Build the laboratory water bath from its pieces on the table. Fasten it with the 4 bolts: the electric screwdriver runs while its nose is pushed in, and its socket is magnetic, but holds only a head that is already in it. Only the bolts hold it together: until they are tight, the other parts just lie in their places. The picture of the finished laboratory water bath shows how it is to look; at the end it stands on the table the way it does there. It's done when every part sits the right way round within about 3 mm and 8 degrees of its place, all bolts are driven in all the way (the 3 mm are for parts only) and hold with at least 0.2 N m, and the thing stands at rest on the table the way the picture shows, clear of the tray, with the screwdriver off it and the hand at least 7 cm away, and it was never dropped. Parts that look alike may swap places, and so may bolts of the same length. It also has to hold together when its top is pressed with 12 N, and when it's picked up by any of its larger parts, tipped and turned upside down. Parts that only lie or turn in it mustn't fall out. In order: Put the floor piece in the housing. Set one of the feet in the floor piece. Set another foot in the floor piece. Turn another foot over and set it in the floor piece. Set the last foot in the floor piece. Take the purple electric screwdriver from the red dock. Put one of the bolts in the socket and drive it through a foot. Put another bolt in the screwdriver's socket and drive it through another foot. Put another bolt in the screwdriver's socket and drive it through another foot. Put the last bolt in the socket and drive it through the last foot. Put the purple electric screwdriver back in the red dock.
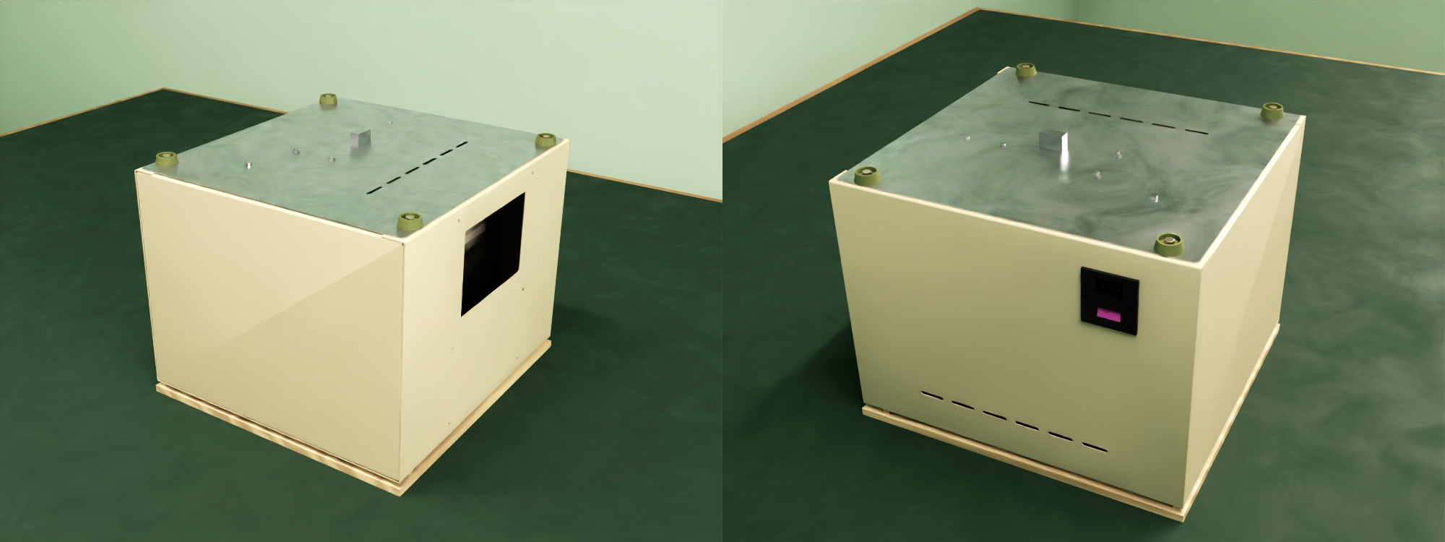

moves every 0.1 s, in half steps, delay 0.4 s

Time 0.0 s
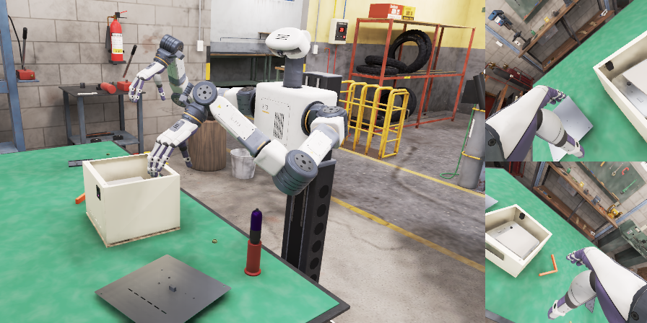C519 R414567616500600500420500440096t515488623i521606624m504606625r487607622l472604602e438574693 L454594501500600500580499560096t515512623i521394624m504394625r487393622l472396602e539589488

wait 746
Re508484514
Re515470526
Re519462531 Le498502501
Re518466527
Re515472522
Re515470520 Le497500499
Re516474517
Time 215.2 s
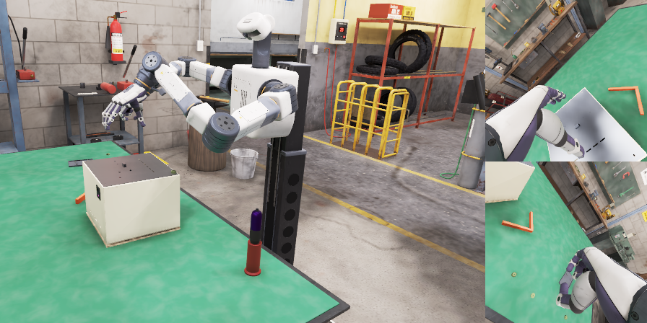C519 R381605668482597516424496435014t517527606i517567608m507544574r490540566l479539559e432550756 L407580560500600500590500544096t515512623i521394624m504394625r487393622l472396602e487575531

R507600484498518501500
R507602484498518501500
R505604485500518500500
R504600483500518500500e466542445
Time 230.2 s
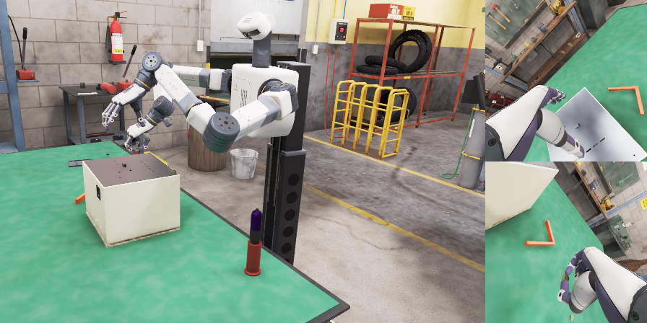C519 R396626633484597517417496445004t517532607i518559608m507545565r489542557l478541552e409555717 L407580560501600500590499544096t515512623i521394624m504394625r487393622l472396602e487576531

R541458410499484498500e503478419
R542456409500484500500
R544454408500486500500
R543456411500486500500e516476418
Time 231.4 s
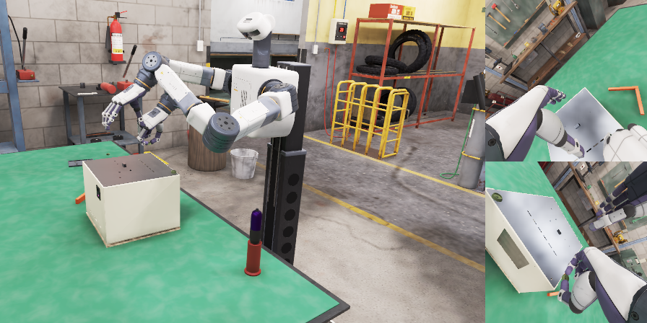C519 R419605585479597512437496423004t517532607i518559608m507545565r489542557l478541552e411544674 L407580560500600500590499544096t515512623i521394624m504394625r487393622l472396602e487575531

hold
hold
hold
hold
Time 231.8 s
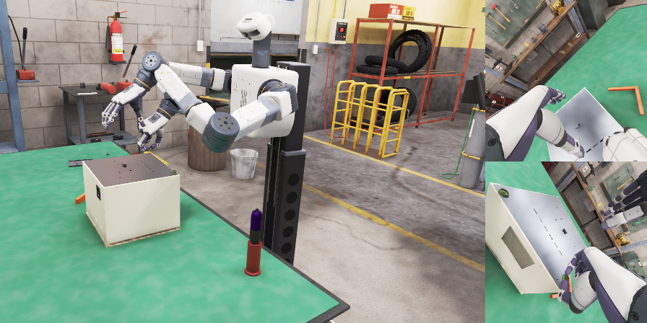C519 R419609585479597512438496422004t517532607i518559608m507545565r489542557l478541552e411546673 L407580560500600500590499544096t515512623i521394624m504394625r487393622l472396602e487575531

Rt499503498
hold
hold
hold
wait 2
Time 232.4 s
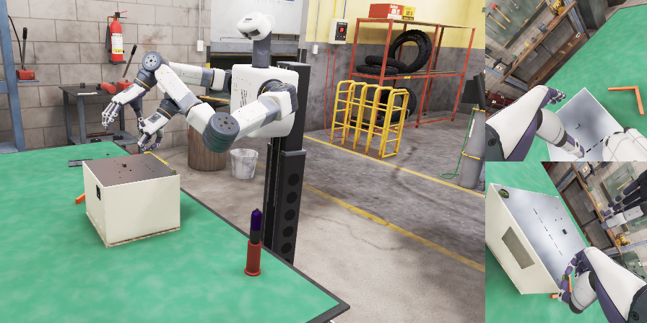C519 R419609585479597512438496422004t517533607i518559608m507545565r489542557l478541552e411546673 L407580560500600500590499544096t515512623i521394624m504394625r487393622l472396602e487575531

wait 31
R500504500
R504512500
R505518502
R505518502
R503514503
R503512501
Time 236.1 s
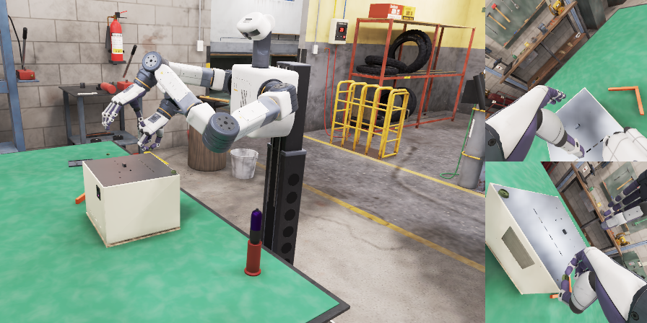C519 R419609585479597512438496422004t517533607i518559608m507545565r489542557l478541552e410546673 L407580560500600500590499544096t515512623i521394624m504394625r487393622l472396602e487575531

R503508501
R502506499
hold
hold
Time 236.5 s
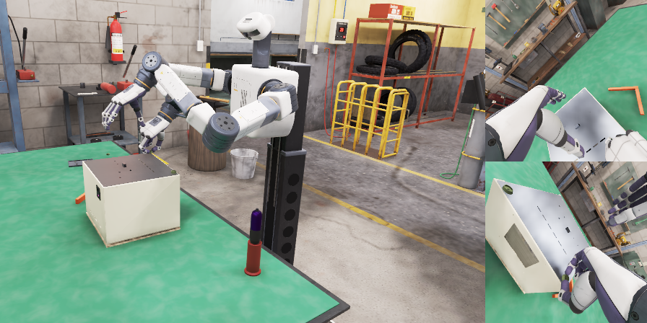C519 R420612585479597512438496422004t517533607i518559608m507545565r489542557l478541552e410548673 L407580560500600500590499544096t515512623i521394624m504394625r487393622l472396602e487575531

hold
hold
hold
hold
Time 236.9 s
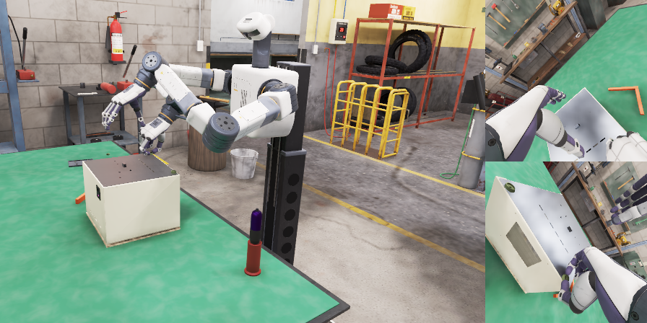C519 R421614585479597512438496422004t517533607i518559608m507545565r489542557l478541552e410549672 L407580560500600500590499544096t515512623i521394624m504394625r487393622l472396602e487575531

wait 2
R500498500
R497498499
R495498498
R496502500
R498504501e500496500
R500504500
hold
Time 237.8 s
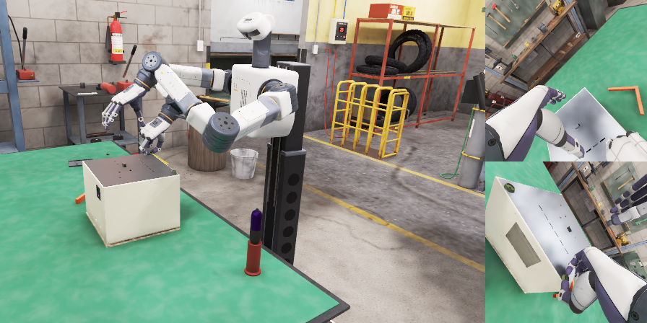C519 R420613585479597512438496422004t517533607i518559608m507545565r489542557l478541552e410549673 L407580560500600500590499544096t515512623i521394624m504394625r487393622l472396602e487575531

hold
hold
hold
Rt501502498i501497498
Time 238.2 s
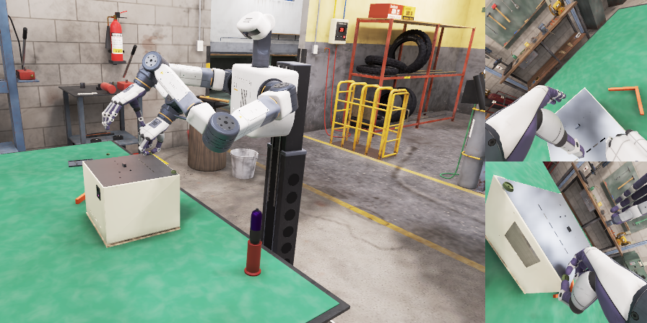C519 R420614585479597511438496422004t517533607i518559608m507545565r489542557l478541552e410548672 L407580560500600500590500544096t515512623i521394624m504394625r487393622l472396602e487575531

Rt500501500i500499500
Rt500499500i500501500
Rt500497500i500503500
Rt500497500i500503500
hold
Rt500496500i499507500m500500501r500500501l500500501
Rt500497500i498507500m500499505r500499504l500499504
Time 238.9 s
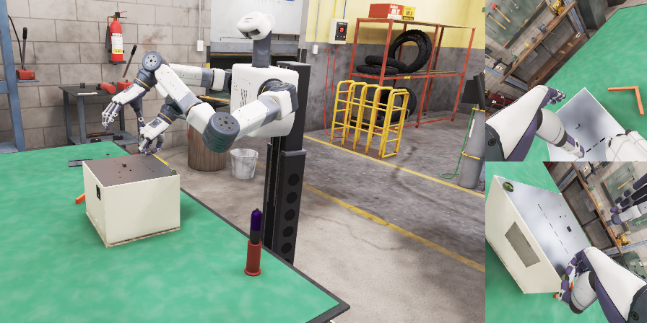C519 R420614585479597511438496422005t517532607i518559608m507545565r489542557l478541552e410548672 L407580560500600500590499544096t515512623i521394624m504394625r487393622l472396602e487575531

Ri498507500m500499507
Ri500502500m500499507l500499502
Rt501500500r500500502l500500502
R500496500i500499500r500500502
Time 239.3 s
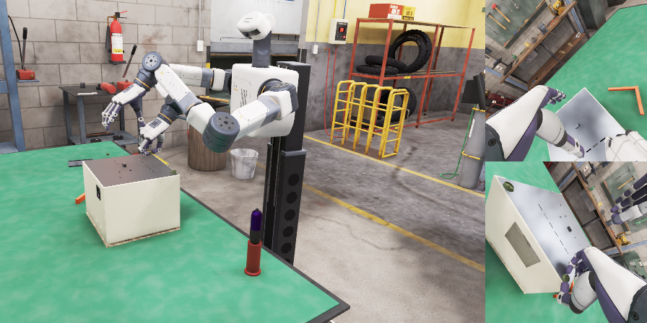C519 R420614585479597511438496422012t517528607i518565608m507545565r490542558l478541553e410548672 L407580560500600500590499544096t515512623i521394624m504394625r487393622l472396602e487575531

R499490498i500498500m499500501
R499484498r500500502l501500502
R500480500r500500502
R501476502
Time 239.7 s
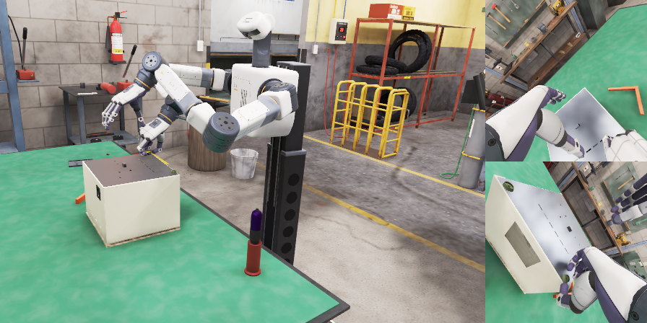C519 R420614585479597512438496422014t517527607i517569608m507543573r490541562l478540556e410548672 L407580560500600500590499544096t515512623i521394624m504394625r487393622l472396602e487575531

R501474502r500500501l500499501
R498480501r500499501
hold
hold
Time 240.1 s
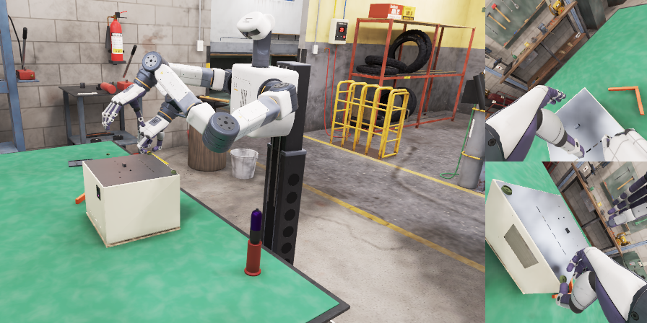C519 R420611585479597511438496422013t517527607i517567608m506543574r490541564l479540558e410546673 L407580560500600500590499544096t515512623i521394624m504394625r487393622l472396602e487575531

hold
hold
hold
hold
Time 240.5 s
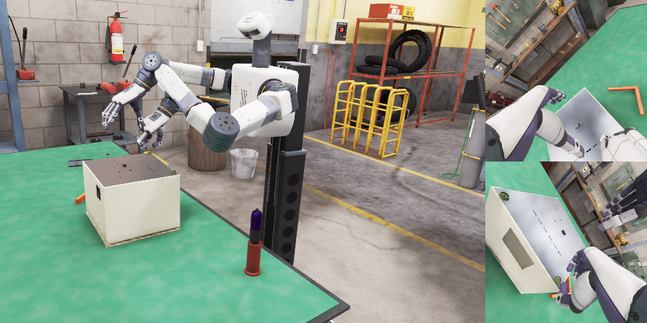C519 R420608585479597511438496422013t517527607i517567608m506543574r490540566l478539559e411545673 L407580560500600500590499544096t515512623i521394624m504394625r487393622l472396602e487575531

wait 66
R501490502499502498500
R498472505499506498500
R491468519497514499500e500478515
R481478538497522497500
R472502557497528497500
R463526574496530495500
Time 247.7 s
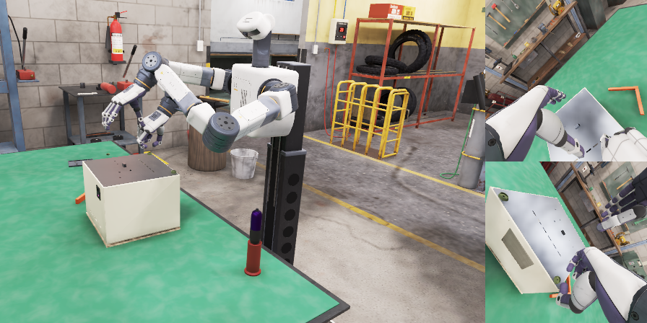C519 R420605585480597512437496423013t518527607i517567608m506543574r490540566l478539559e411544674 L407580560500600500590499544096t515512623i521394624m504394625r487393622l472396602e487575531

R460546581496532495500e487522562
R457554585496532495500
R456554587497532497500
R456554592497532497500
